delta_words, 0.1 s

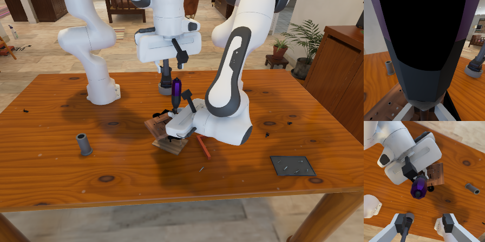R -33 297 646, 1 100 -1, -91 0 -41, 56. L -25 476 641, -82 10 56, 56 -3 83, 10. Camera 669, 1 63 78, 100 -1 0

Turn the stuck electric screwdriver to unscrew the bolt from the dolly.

R right 0 L left 1 up 1 near 1 tipaway 0 close 10
